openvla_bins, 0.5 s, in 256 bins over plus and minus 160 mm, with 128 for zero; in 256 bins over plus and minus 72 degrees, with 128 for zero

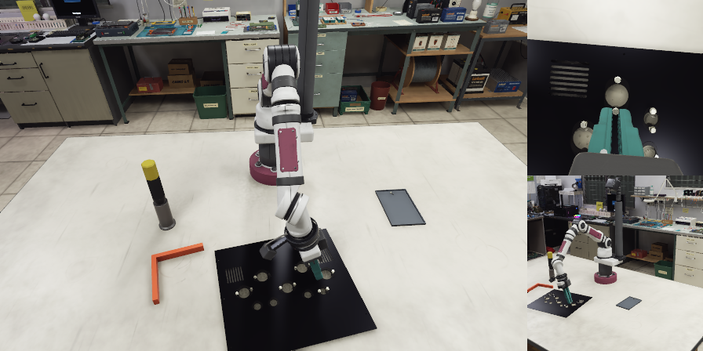R 126 228 752, 30 70 65, 21 61 -76, 6. Camera 675, -3 -78 -62

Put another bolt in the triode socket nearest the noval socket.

127 129 129 128 128 128 0
